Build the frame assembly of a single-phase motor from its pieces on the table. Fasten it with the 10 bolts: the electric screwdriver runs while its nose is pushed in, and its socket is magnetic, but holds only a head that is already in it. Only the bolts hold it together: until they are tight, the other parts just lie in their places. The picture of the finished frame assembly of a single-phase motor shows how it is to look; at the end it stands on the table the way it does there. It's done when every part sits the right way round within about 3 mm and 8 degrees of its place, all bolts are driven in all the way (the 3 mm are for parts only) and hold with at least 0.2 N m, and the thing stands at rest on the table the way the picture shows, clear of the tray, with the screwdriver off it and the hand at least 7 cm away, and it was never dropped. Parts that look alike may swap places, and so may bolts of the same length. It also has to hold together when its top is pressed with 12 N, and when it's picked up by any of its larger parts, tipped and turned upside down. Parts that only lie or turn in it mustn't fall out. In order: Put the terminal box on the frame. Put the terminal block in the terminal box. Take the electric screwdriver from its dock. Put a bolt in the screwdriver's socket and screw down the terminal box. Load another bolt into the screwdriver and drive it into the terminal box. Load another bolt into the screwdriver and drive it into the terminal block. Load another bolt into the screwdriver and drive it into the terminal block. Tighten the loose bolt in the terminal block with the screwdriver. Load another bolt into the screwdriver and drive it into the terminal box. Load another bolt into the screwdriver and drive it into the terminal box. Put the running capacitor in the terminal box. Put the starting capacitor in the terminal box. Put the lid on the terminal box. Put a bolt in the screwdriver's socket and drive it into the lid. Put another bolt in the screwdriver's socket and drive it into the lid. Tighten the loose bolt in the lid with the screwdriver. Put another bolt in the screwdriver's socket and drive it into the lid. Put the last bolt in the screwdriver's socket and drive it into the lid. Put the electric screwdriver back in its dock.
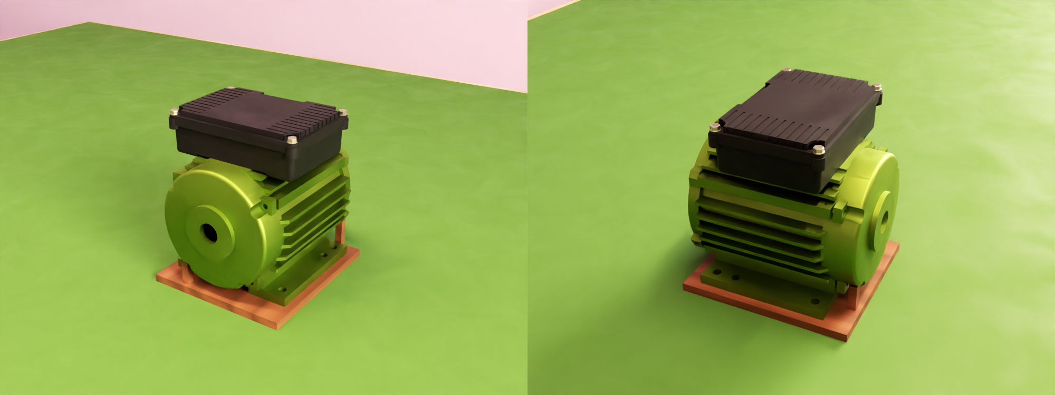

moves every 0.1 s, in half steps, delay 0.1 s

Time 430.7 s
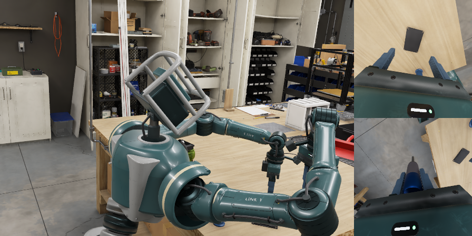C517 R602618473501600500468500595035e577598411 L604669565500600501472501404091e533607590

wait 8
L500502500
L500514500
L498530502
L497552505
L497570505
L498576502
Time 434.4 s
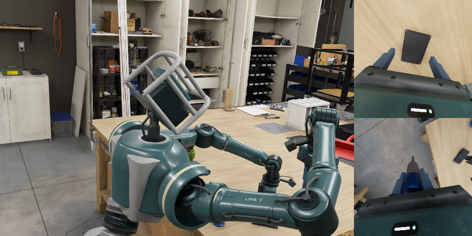C517 R602618473501600500468500595035e577598411 L603694566501600500472501404091e534620590

L499530496
L499532496500500500494
L497530497
L497526497500500500495
L498518500
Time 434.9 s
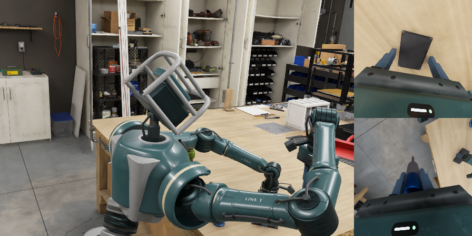C517 R602618473501600500468500595035e577598411 L603703565500600500472501404082e534625588

L500512500
L500508500
hold
L500502502500500500497
hold
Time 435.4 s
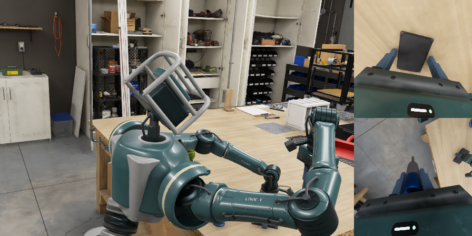C517 R602618473501600500468500595035e577598411 L603704565500600500472500404079e535626588

hold
L500502502500500500488
hold
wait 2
L498502500500500500493
L498502500500500500504
